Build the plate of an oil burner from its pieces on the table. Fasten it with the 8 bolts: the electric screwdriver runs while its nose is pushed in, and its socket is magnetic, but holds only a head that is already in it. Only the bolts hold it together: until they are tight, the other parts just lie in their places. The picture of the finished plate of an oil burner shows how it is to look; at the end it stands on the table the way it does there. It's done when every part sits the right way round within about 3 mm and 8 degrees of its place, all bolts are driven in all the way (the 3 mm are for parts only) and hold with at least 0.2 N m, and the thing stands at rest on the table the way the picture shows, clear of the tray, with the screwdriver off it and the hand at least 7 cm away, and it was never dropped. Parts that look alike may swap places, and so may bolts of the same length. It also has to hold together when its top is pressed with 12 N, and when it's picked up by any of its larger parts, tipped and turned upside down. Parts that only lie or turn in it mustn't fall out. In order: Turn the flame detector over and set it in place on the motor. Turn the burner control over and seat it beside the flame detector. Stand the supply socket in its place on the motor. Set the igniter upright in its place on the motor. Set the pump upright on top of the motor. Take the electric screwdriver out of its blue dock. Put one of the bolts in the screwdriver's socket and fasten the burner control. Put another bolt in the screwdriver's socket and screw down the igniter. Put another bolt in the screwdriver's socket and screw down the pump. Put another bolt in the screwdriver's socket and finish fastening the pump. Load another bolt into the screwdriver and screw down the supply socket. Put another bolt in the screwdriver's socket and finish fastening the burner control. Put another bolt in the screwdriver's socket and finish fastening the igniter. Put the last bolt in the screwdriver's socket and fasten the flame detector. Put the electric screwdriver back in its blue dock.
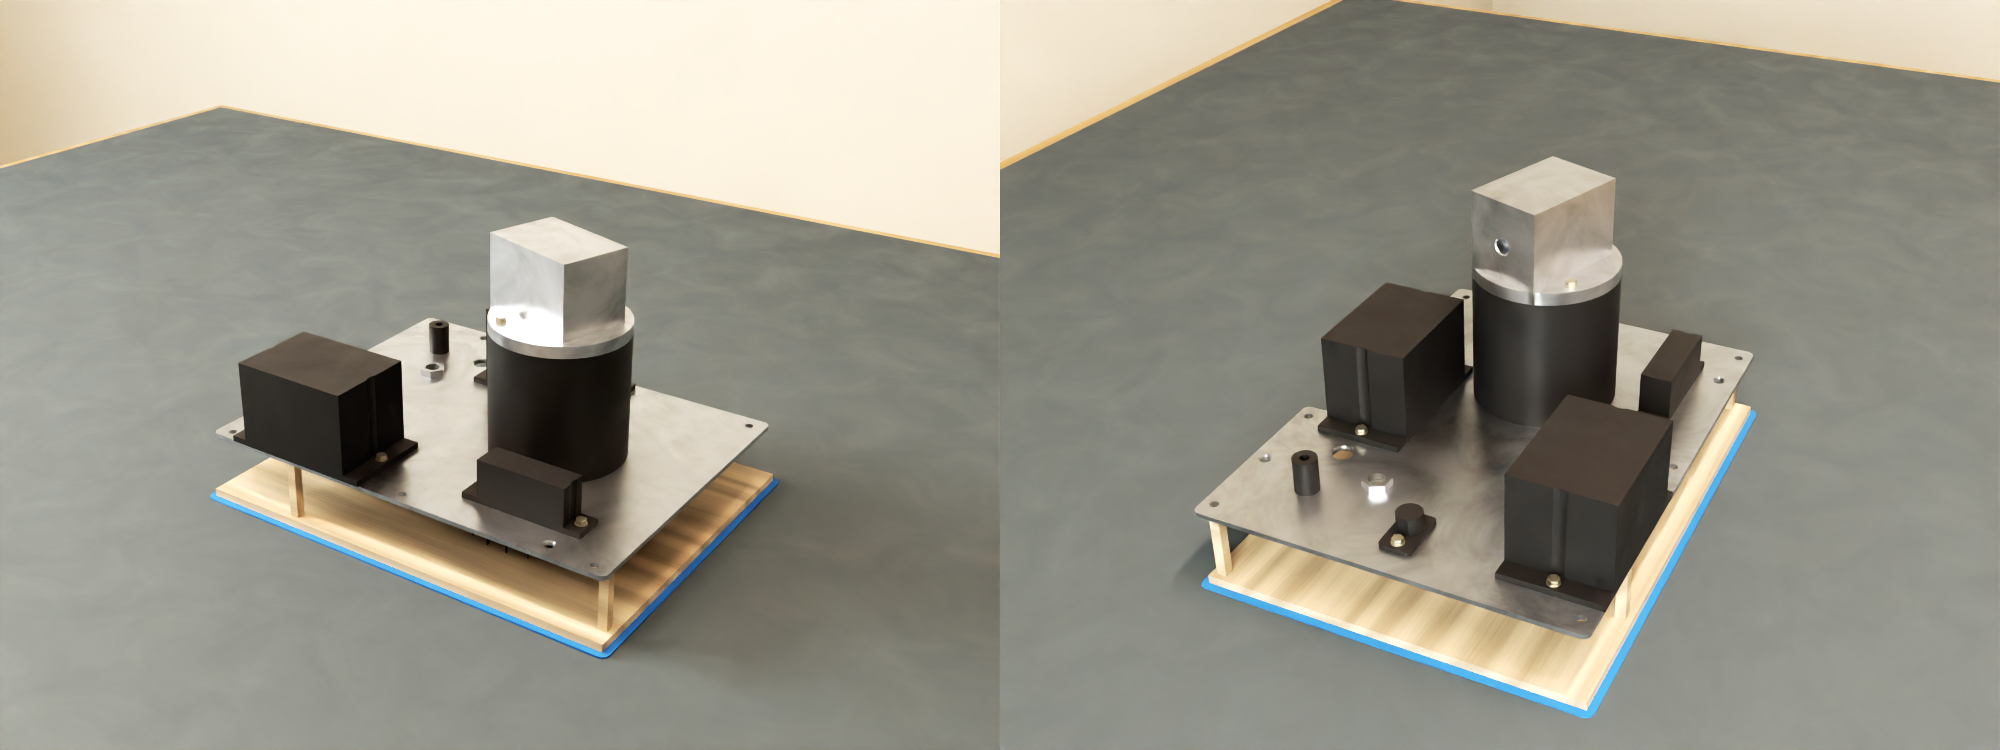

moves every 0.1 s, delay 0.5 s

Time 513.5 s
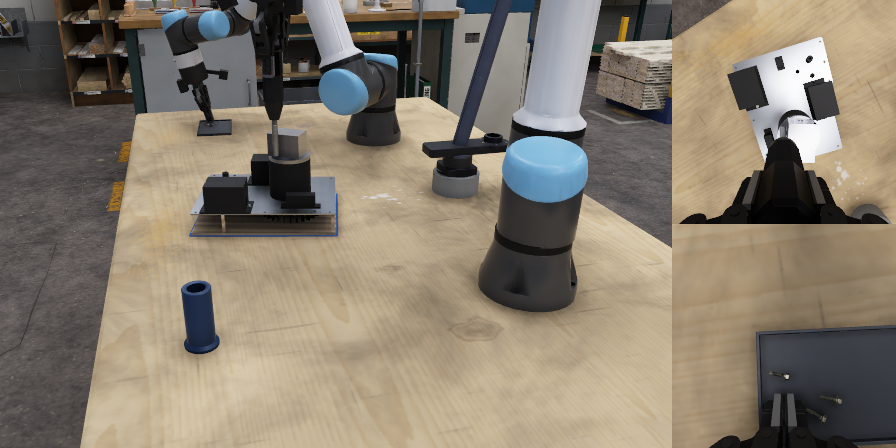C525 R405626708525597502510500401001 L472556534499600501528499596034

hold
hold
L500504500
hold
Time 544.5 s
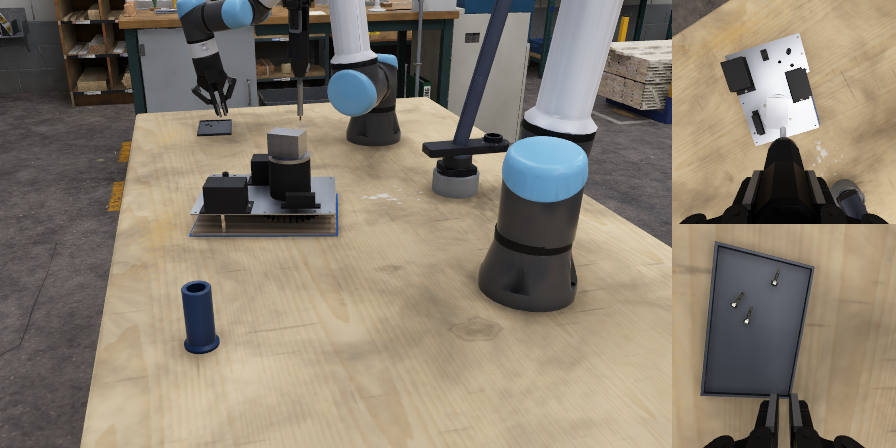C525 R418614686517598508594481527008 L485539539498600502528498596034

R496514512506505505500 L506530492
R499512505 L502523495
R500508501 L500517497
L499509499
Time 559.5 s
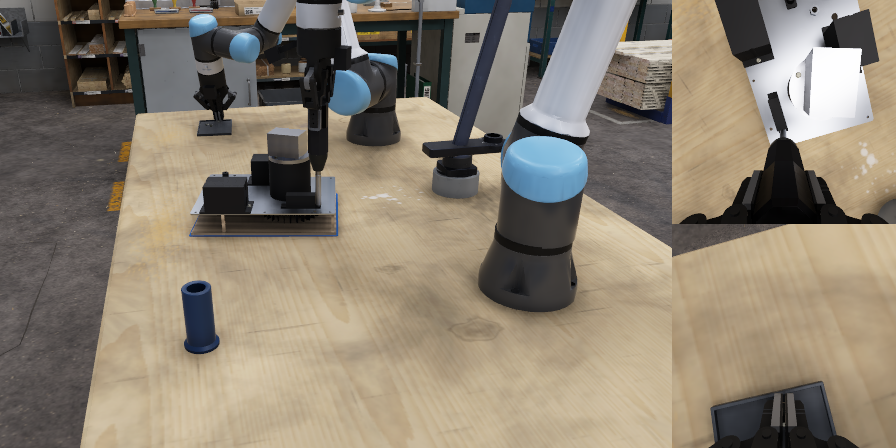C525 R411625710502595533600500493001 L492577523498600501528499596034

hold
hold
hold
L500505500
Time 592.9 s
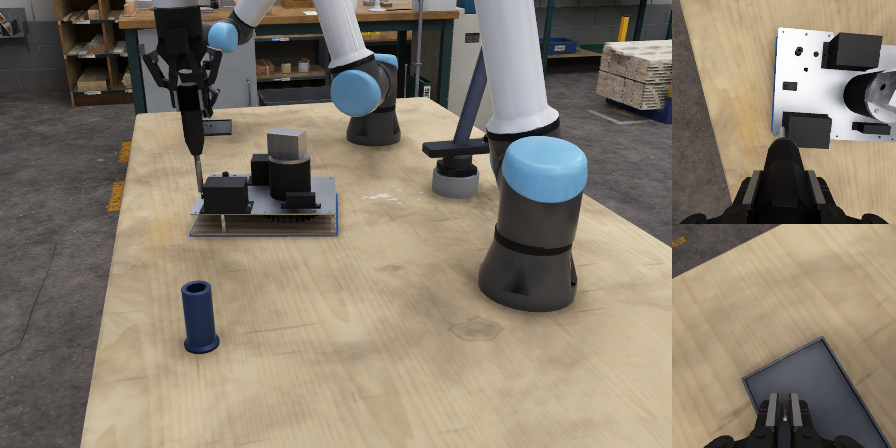C525 R404621702513592537594500467008 L436570521504600501600496507034

L500499500
hold
hold
hold
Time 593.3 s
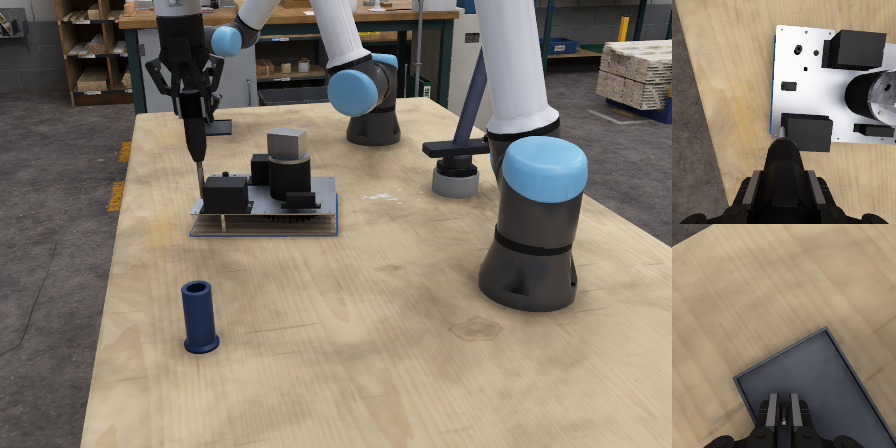C525 R404625702511594531594500466008 L437572521504600501600496507034

hold
hold
hold
hold
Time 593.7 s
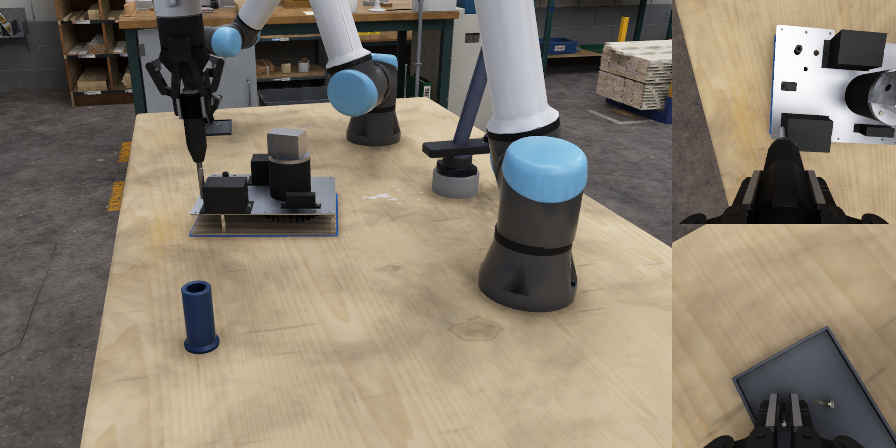C525 R404625702511595530594500466008 L437572521504600501600496507034

hold
hold
hold
hold
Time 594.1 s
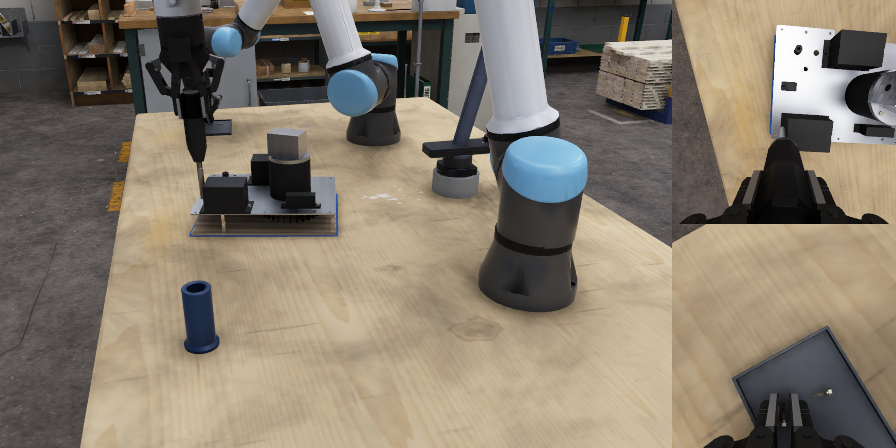C525 R404625702511595530594500466008 L437572521504600501600496507034

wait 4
R500501499500500500495
L500500500
L500502500
L500502500
R501501500 L500501500
hold
hold
R500501500
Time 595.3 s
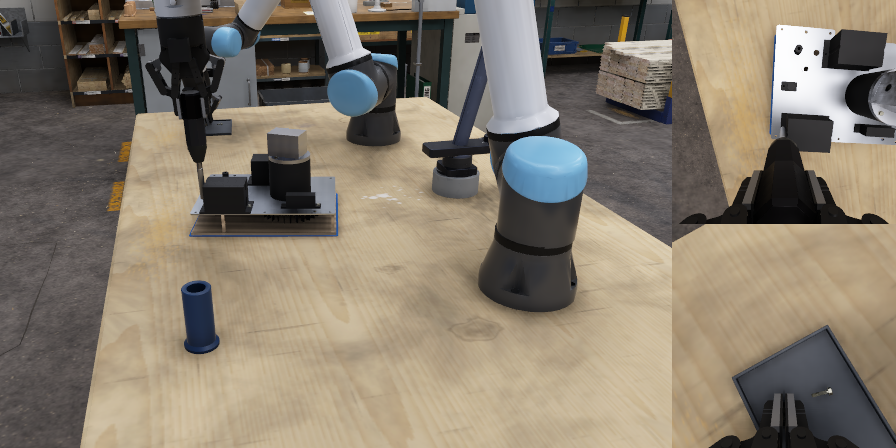C525 R404625702511595530594500466002 L437573521504600501600496507034

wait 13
L500501500
L500504500
L500505500
L500505500
L500505500
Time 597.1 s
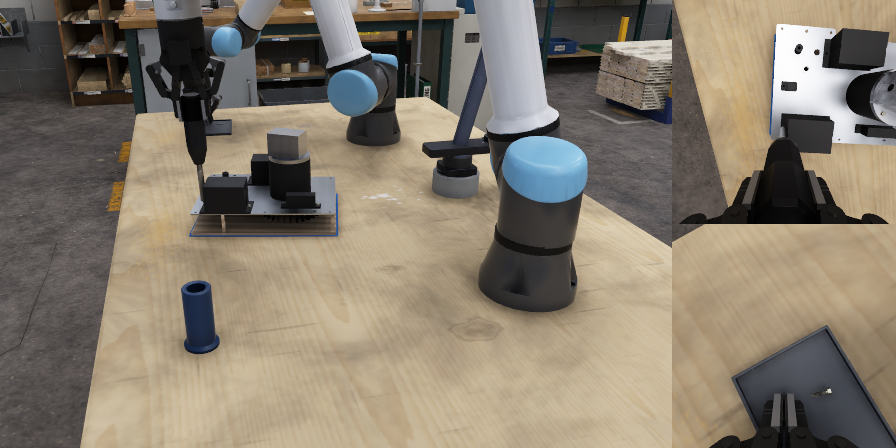C525 R404625702511595530594500466001 L437573521504600501600496507034

L500506500
hold
L501504500
hold
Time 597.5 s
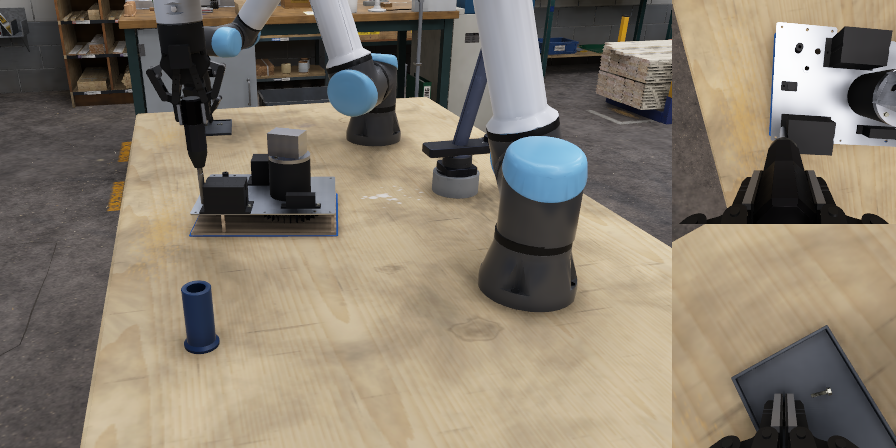C525 R404625702511595530594500466001 L437575521504600501600496507034

L500504500
L500505500
hold
hold
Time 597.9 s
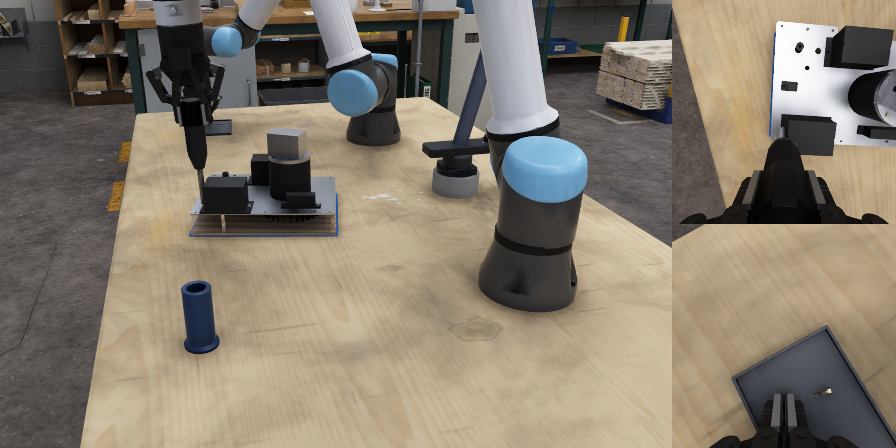C525 R404625702511595530594500466001 L437576521504600501600496507034

hold
L500505500
hold
hold
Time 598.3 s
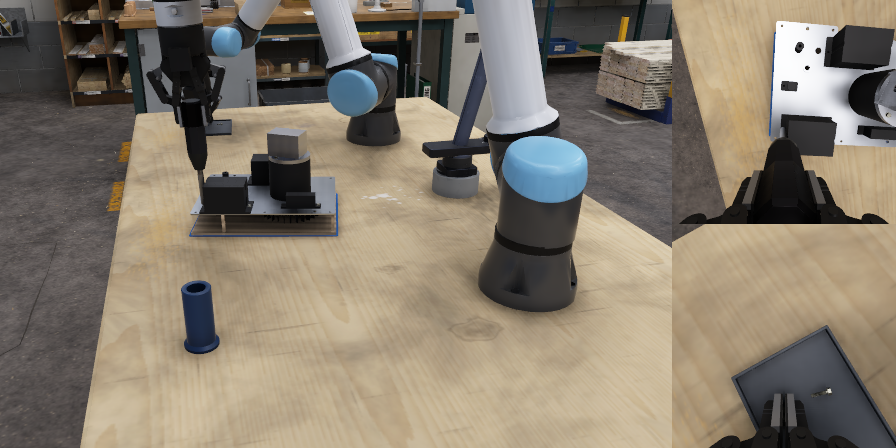C525 R404625702511595530594500466001 L437576521504600501600496507034

hold
L501505500
hold
hold
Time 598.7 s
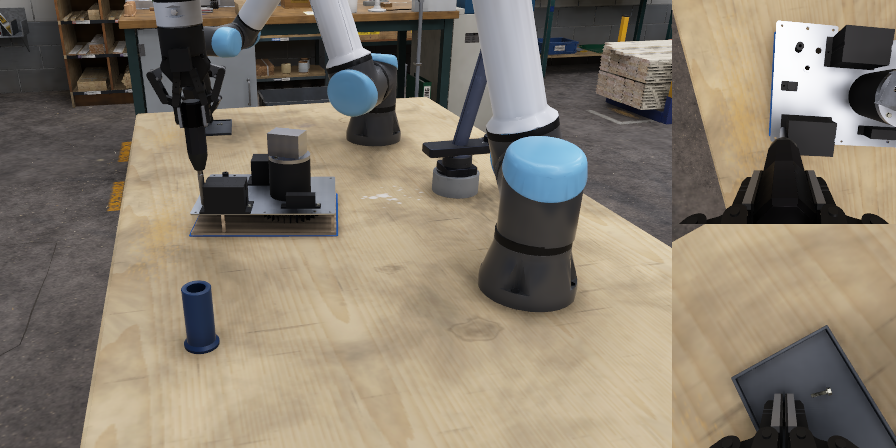C525 R404625702511595530594500466001 L437576521504600501600496507034

hold
L500505500
hold
hold
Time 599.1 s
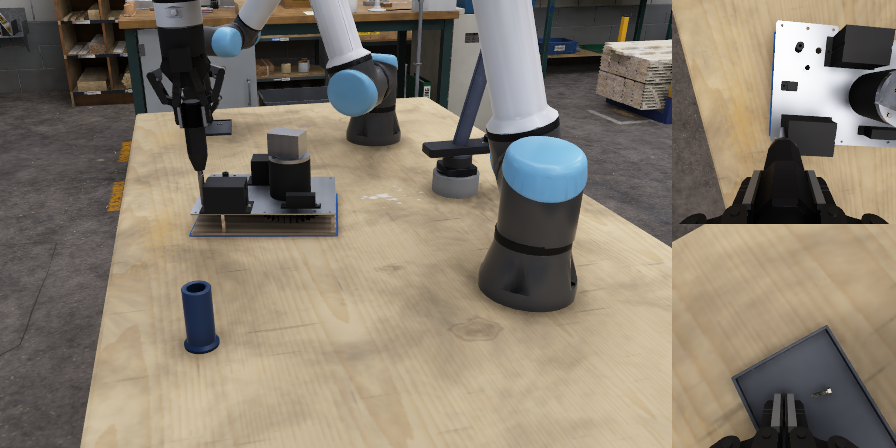C525 R404625702511595530594500466001 L437577521504600501600496507034

hold
hold
L500505500
hold
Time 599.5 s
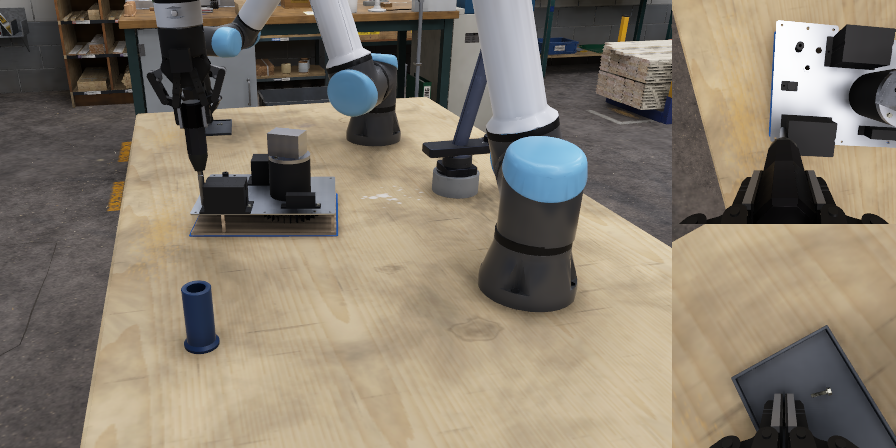C525 R404625702511595530594500466001 L437577521504600501600496508034

hold
hold
L501505500
hold
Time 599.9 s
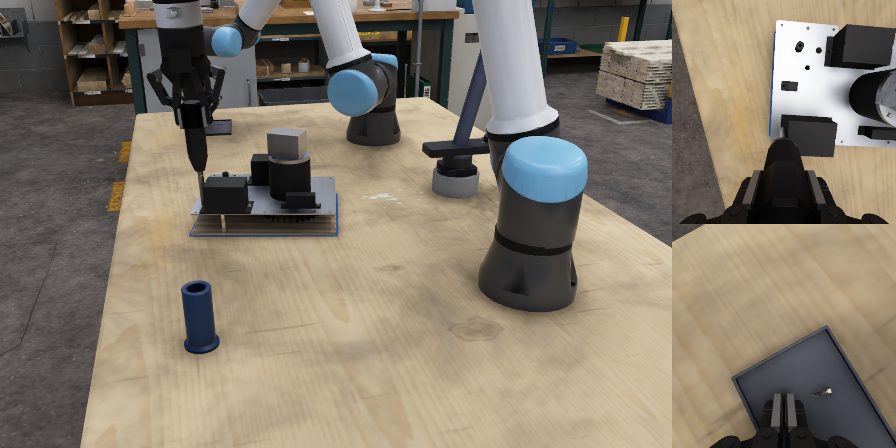C525 R404625702511595530594500466001 L437577521504600501600496507034

hold
L500505500
hold
hold
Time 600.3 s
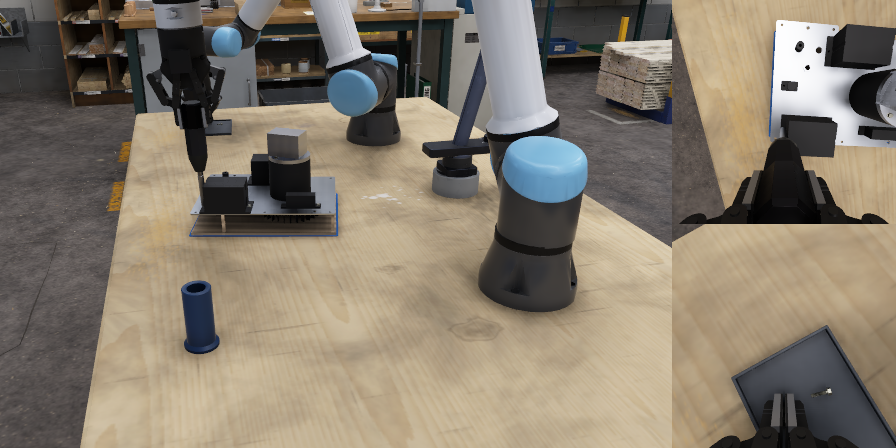C525 R404625702511595530594500466001 L437577521504600501600496508034

L500505500
hold
hold
hold
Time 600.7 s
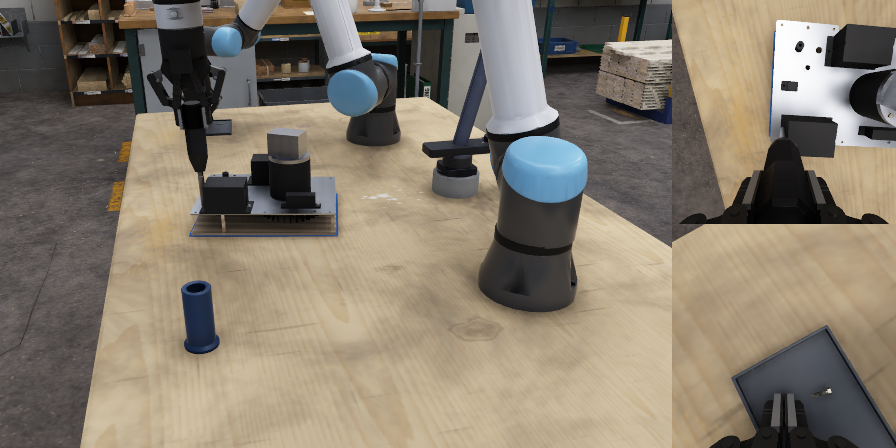C525 R404625702511595530594500466001 L437577521504600501600496507034

L500505500
hold
hold
L501505500500501501500
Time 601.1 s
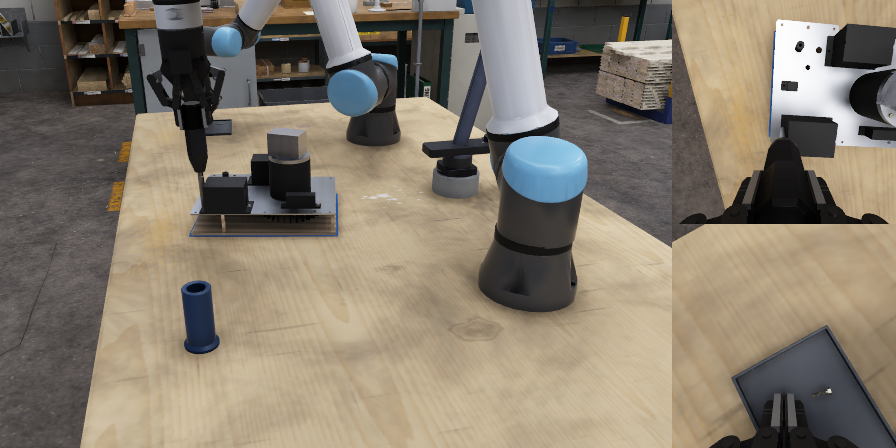C525 R404625702511595530594500466001 L437577521504600501600496507034

hold
hold
hold
hold
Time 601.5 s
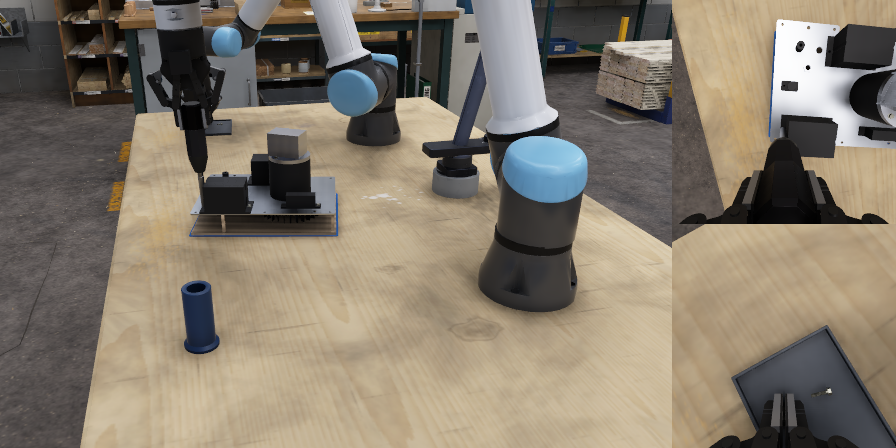C525 R404625702511595530594500466001 L437577521504600501600496508034

hold
hold
hold
hold
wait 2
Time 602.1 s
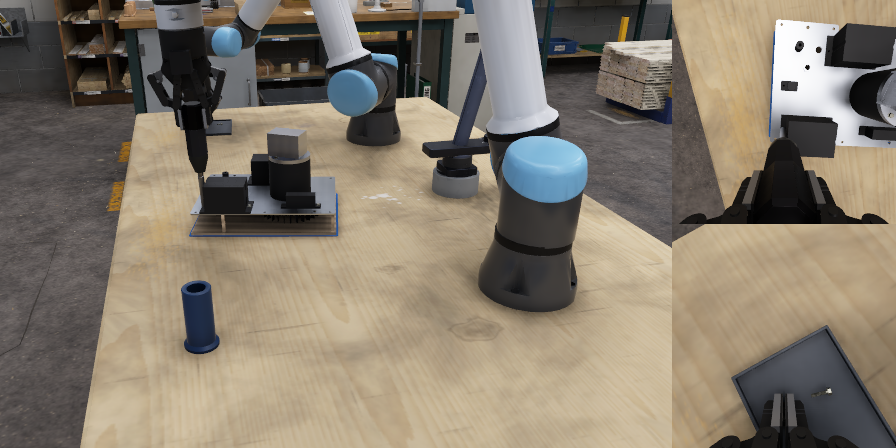C525 R404625702511595530594500466001 L437577521504600501600496507034

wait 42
R500500500 L500504500
R500497500 L500503500
R501493497499499499500 L499499500
R502489492498497498500 L498495501
R504488485495493496500 L498491504500501501500
R509489475491489493500 L497485509500503501500
R513491467488485491500 L496482517501506501500
R514495460486482489500 L498486525501509500500
R515498457485481488500 L500489532501512501500
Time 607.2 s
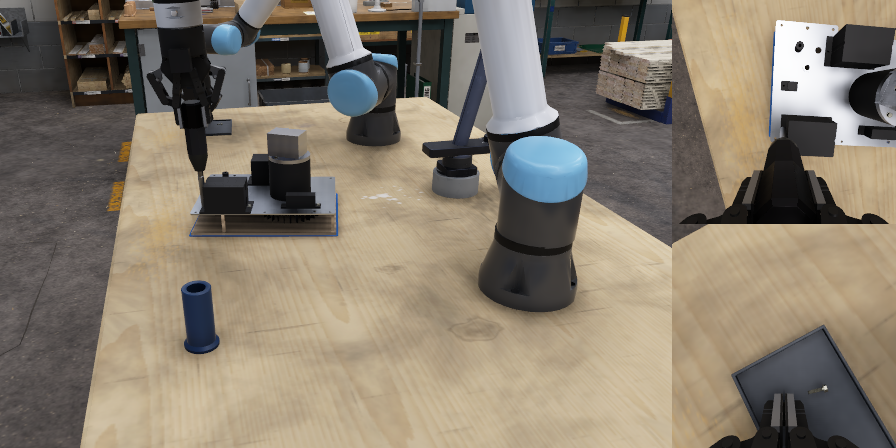C525 R405623700512595529595498468001 L437576521505600501600495507034

R517498455484481488500 L503490538500514501500
R517497454483482488500 L505492542500515500500
R518496455482483489500 L505493543501516500500
R518496455482483489500 L506493543501516501500
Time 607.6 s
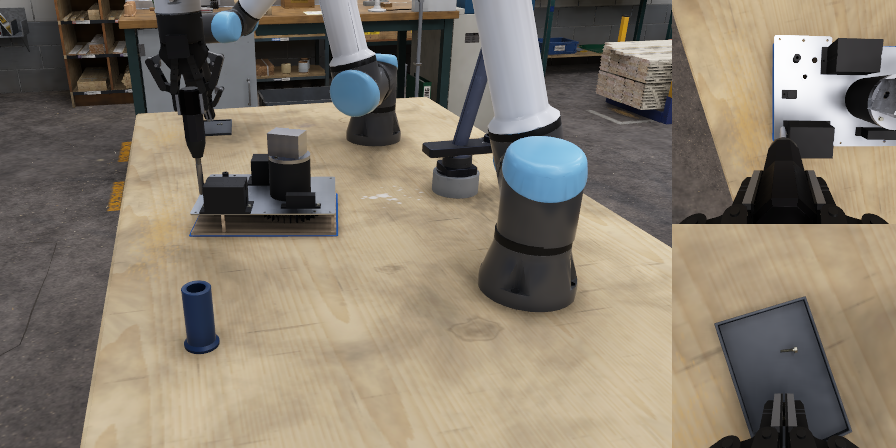C525 R410619687519597517598483490001 L436571528504600501600496499034

R517496455482483489500 L507492543501515501500
R517497457483484489500 L509493543501515501500
R517497457482485490500 L510495543501516500500
R517498456482486490500 L511494544501515500500
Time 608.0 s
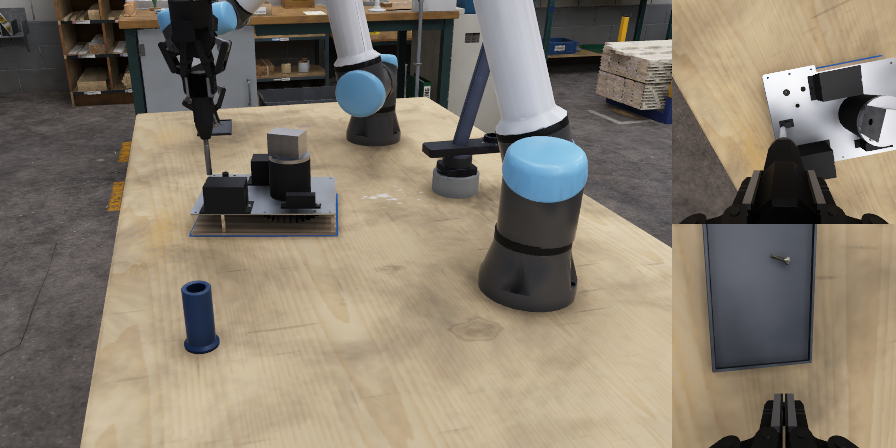C525 R418618667533595501592468523001 L437567546503600500597497476034

R517499454482487490500 L512493545501515500500
R516499453482487490500 L513492545501516501500
R515498454482488490500 L512494543501515501500
R514496455482489491500 L511497538500513500500
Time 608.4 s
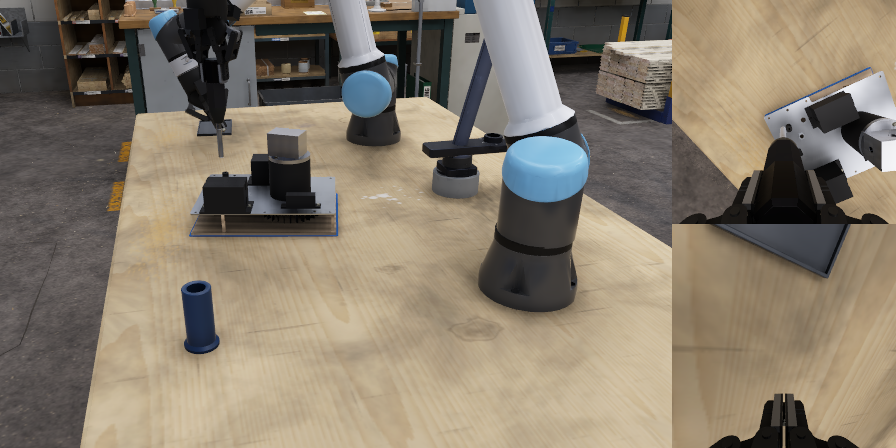C525 R425616648548587488577465553001 L441565565502600500588498453034

R515496456482490491500 L509503529500510500500
R515496456482491491500 L506507520501507500500
R514497455482493491500 L503511511501504500500
R512497458484494491500 L501510504
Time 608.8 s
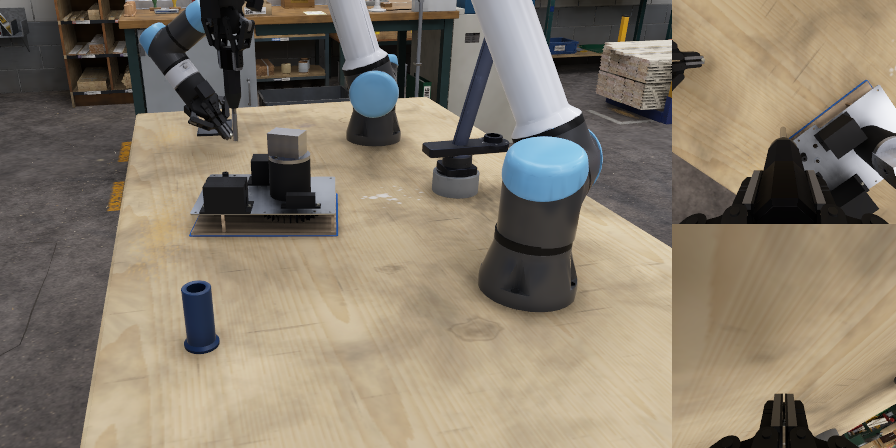C525 R432616630561576480561470573001 L446562582501600500577499436034

R512498462485495492500 L501507501
R510499470488496494500 L501503500
R507500480492498496500
R504500489495499497500
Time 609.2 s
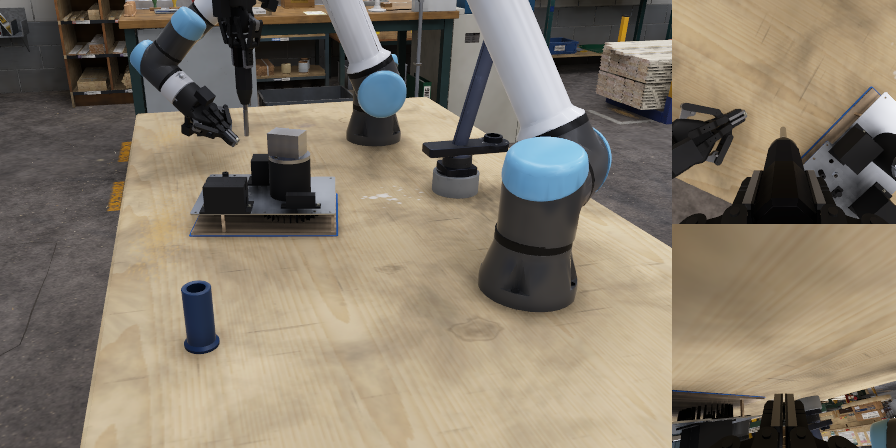C525 R439613608575559471545486588001 L449565594501600500567499426034

R502500496498500499500
R500500499 L500499500
hold
hold
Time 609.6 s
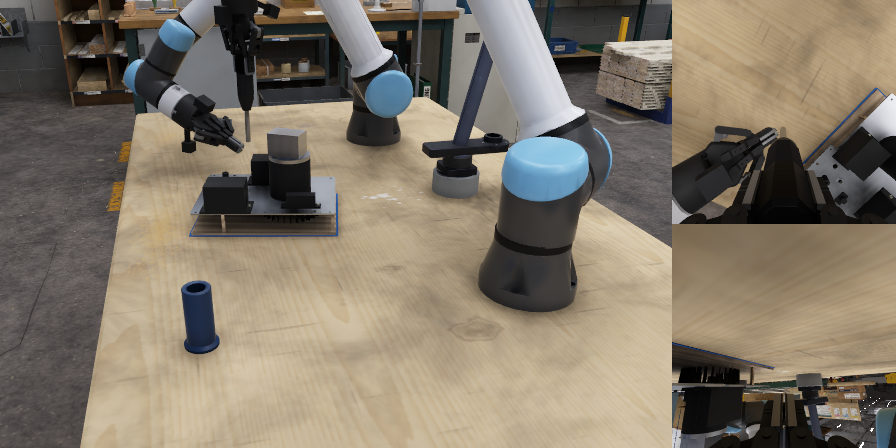C525 R443613595582547467538498592001 L450568595501600500567499426034

hold
hold
hold
hold
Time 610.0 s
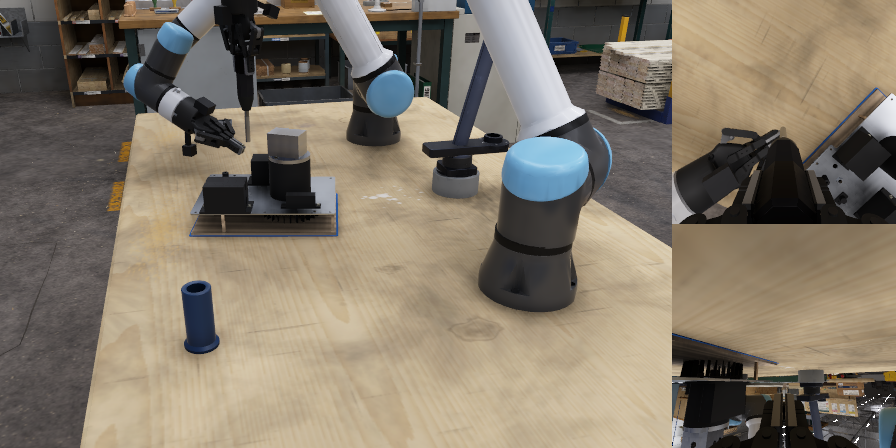C525 R443613594582546466538499592001 L450568594501600500567499426034

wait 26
L499499499
L497499498
L495499497
L493499496
L494500496
hold
L499500499
hold
hold
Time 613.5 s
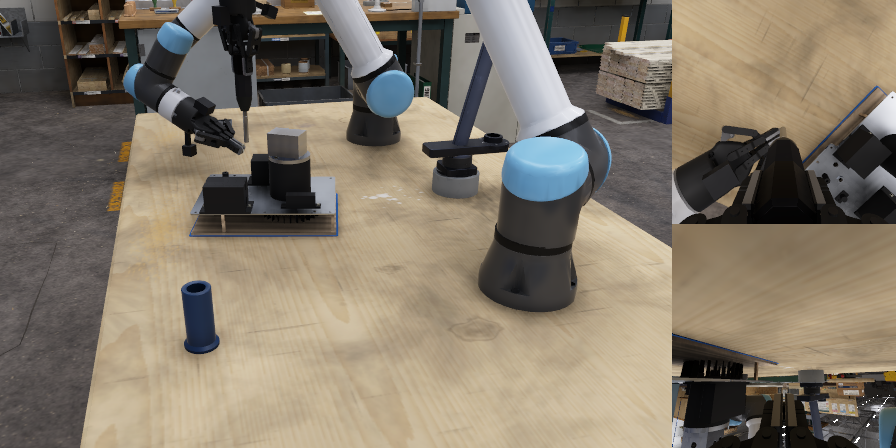C525 R443613594582546466538499592001 L448568594501600500567499426034

hold
hold
hold
hold
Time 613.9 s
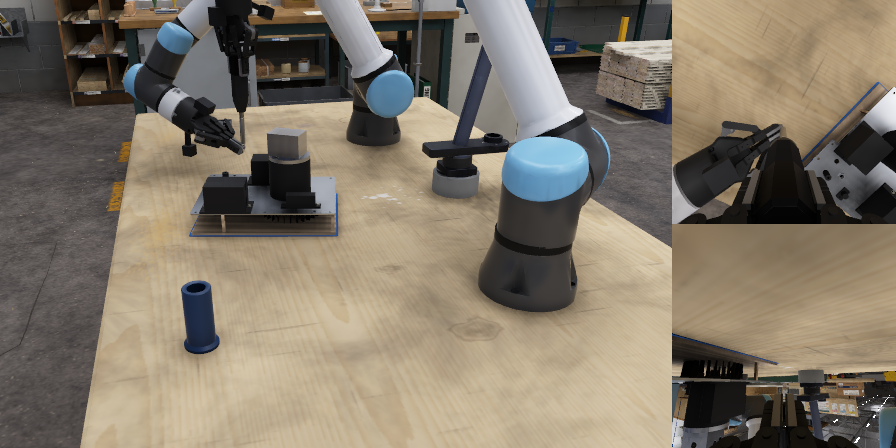C525 R443613594582546466538499592001 L447568593501600500567499426034

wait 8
L500501500
L500502500
hold
hold
hold
hold
hold
hold
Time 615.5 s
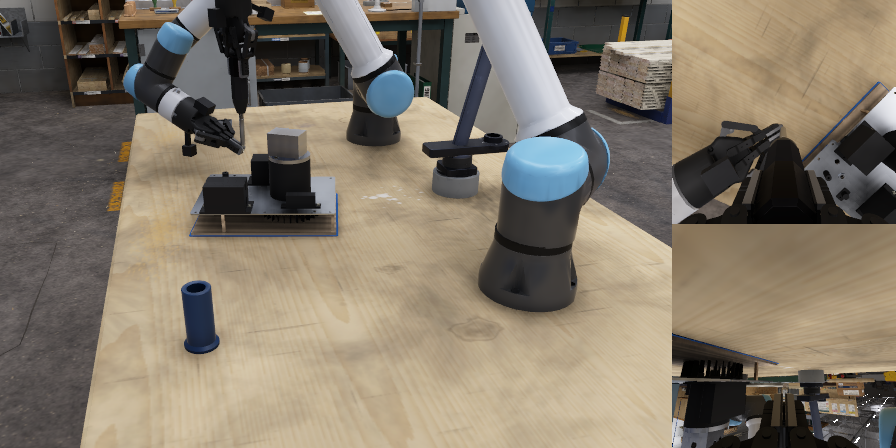C525 R443613594582546466538499592001 L447569593501600500567499426034

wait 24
L500500500500498501500
L500500500500491501500
L500500500500485500500
L499500500500483500500
R500499500 L500500500500483500500
L500500500500482501500
L500500499500483501500
L500500499500483500500
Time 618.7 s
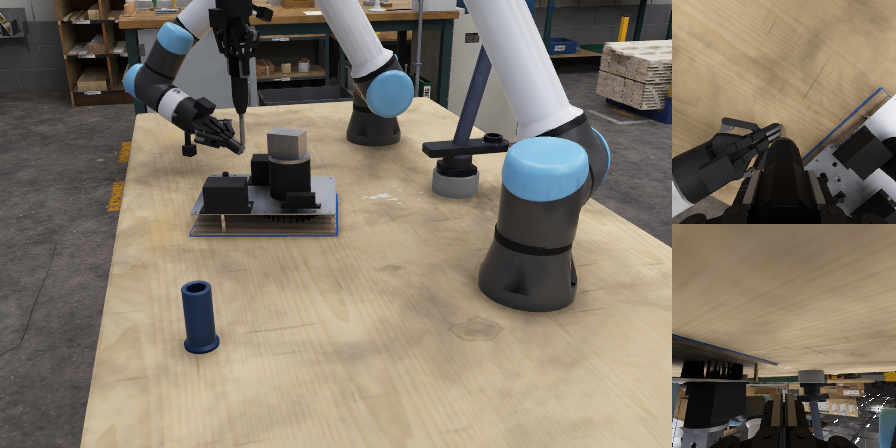C525 R443613594582546466538499592001 L447569593501600500576499435034

L500499500500483500500
L500499500500483500500
L500499500500483500500
L500499500500483500500
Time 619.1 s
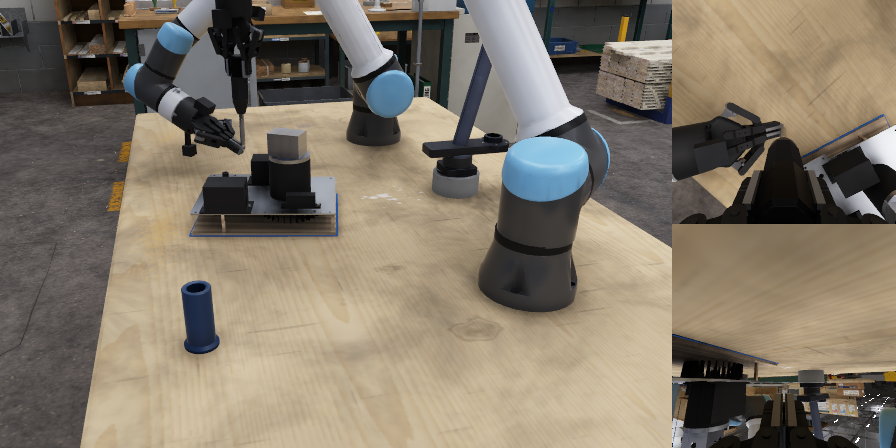C525 R443613594582546466538499592001 L447569593501600501590500457034

L500499500500482500500
L500499500500483500500
L500499500500483500500
L500499500500483500500
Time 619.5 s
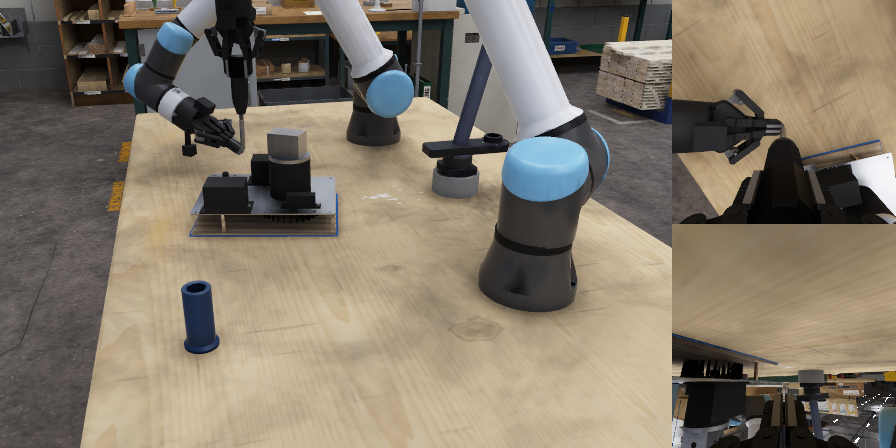C525 R443613594582546466538499592001 L447569592501600501598499482034

L500499500500483500500
L500499500500483500500
L501499499500483500500
L501499499500483500500
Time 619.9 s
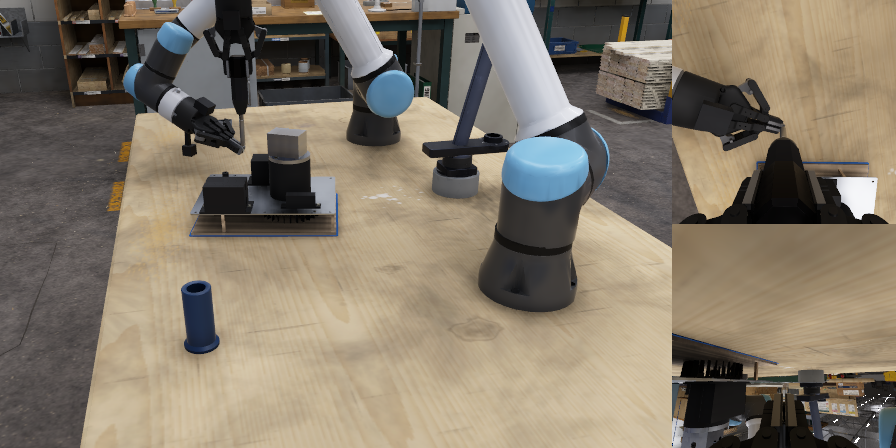C525 R443613594582546466538499592001 L447569592501600502600499505034

L500499500500489500500
L500499500499502500500
L500499500499513500500
L500499500500518500500
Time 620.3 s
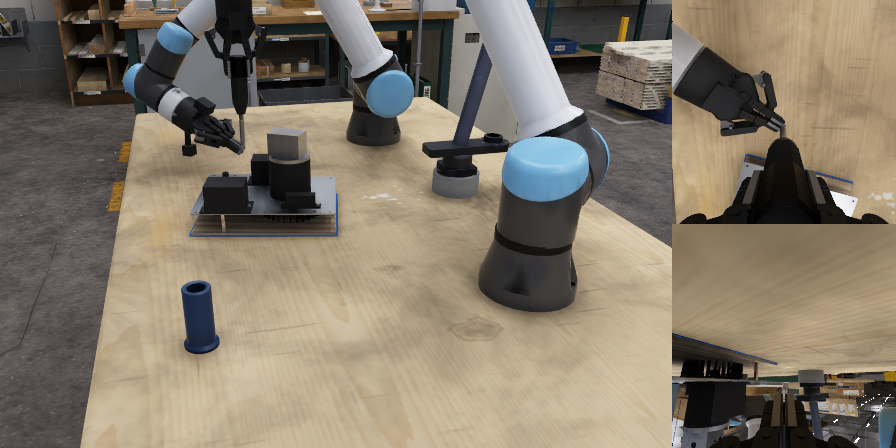C525 R443613594582546466538499592001 L447569592500600502594499535034

L500499500500519500500
L500499500500519500500
L500499500500515500500
L500499500500507500500
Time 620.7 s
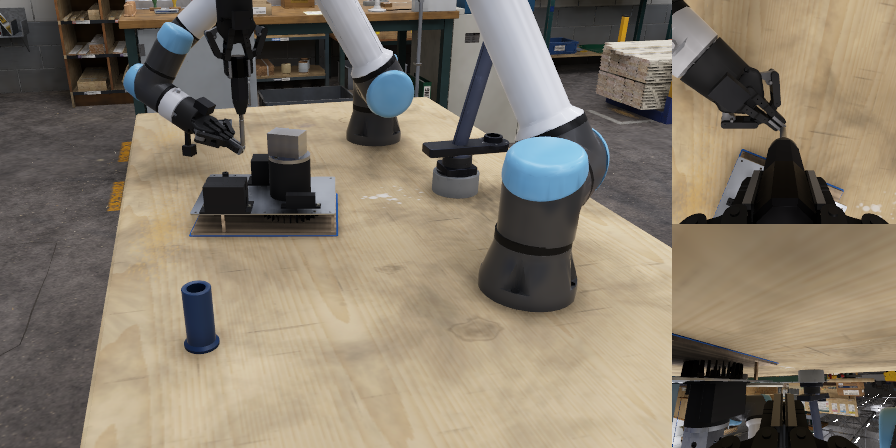C525 R443613594582546466538499592001 L447569592500600502594499535034

L500499500500502500500
hold
hold
hold
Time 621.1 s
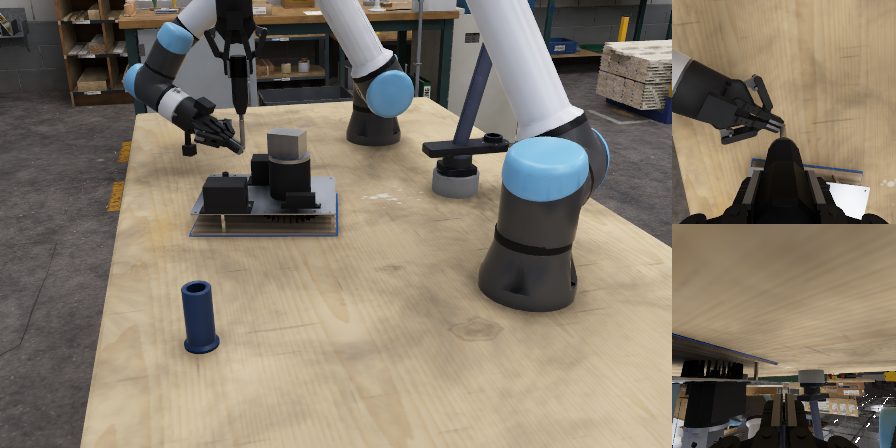C525 R443613594582546466538499592001 L447569592500600502599500511034

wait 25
R500500500500500500514
R500500500500500500503
hold
hold
hold
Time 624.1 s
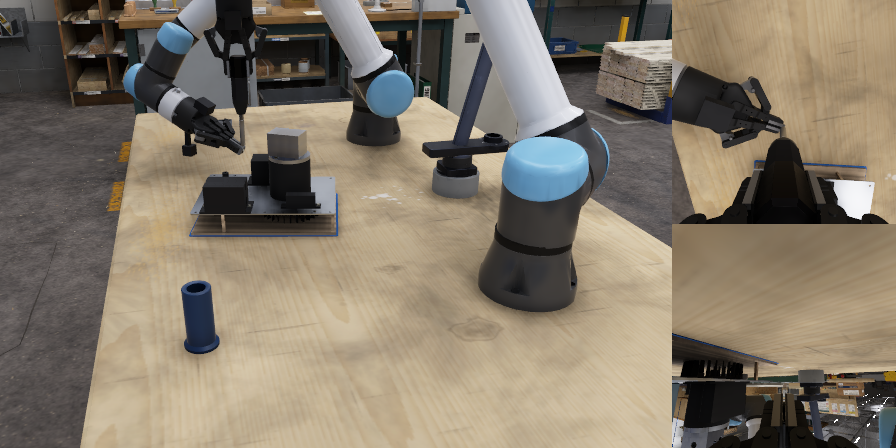C525 R443613594582546466538499592001 L447569592500600502600500507034

L499498500
R499500501 L500495500
R496498503 L500491499
R492496508501501501500 L501488494
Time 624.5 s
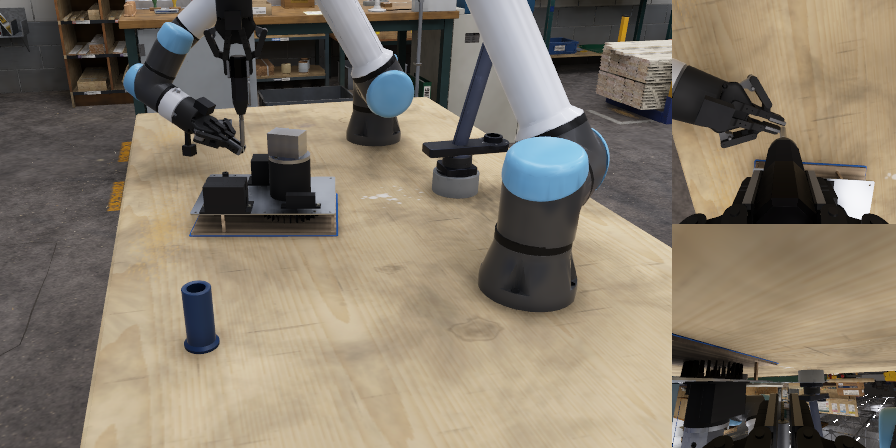C525 R443613594582546466538499592008 L447569592500600502600500507034

R489495516503502503500 L503487484
R487496525505504505500 L505489473500500499500
R486497533507507507500 L505490463
R486500540509508508500 L504494457499500498500
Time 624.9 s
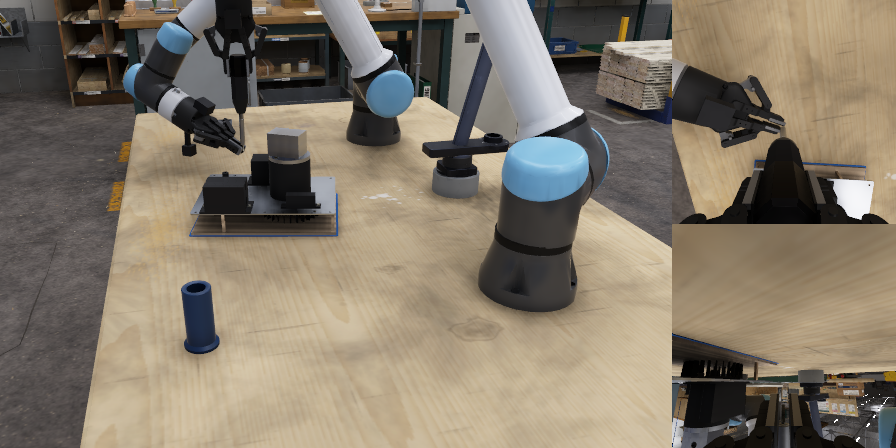C525 R443613594582546466538499592008 L447568592500600502600499507034

R486501545511509509500 L505497456
R486502547512510510500 L506501457
R485503546512511510500 L507502461500500499500
R485504545512511509500 L506504470
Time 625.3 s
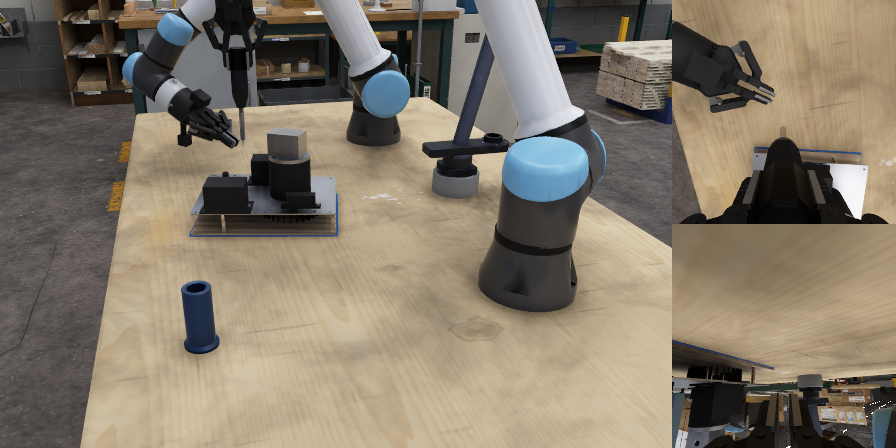C525 R437611605577553464544496589008 L449563581501600502600499507034

R486503545512512509500 L505507481499500499500
R487502545512512510500 L504508491
R487502545513513510500 L502506496
R485503547513514509500 L501503499
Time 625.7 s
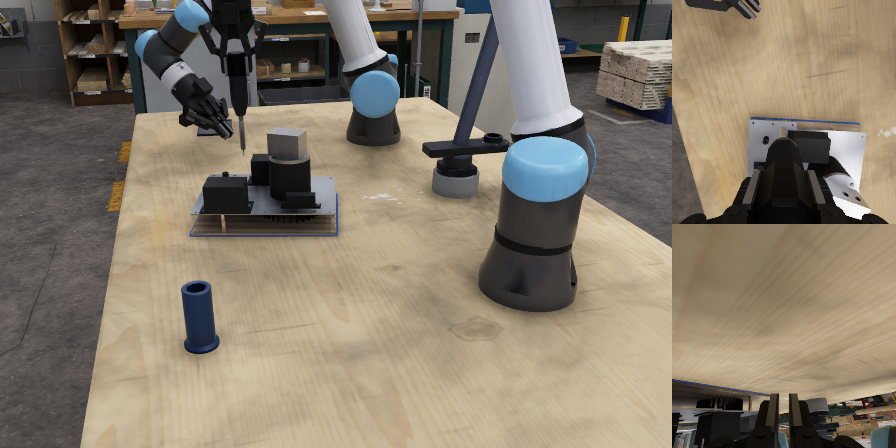C525 R431612625563569463559489580008 L451564562503600502600497507034

R485503547513514509500
R485502546513514509500 L500500500
R486501544513515509500
R487501544513516509500
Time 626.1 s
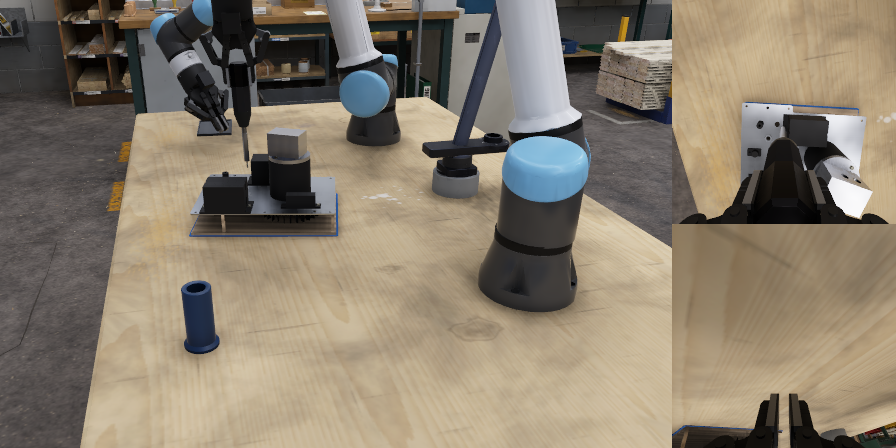C525 R425613645545582466575485565008 L453567557504600501600496507034

R487501545513516509500
R486501546513516508500
R486501547513517508500
R487502545512517508500
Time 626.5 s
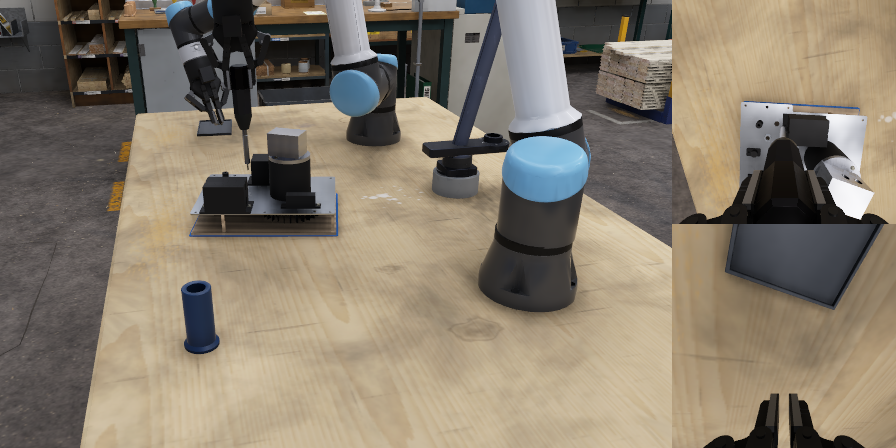C525 R419614663530592473587485547008 L453568557504600501600496507034

R489506538510515507500
R491510530509512506500
R494512520506508504500
R496512511504504503500
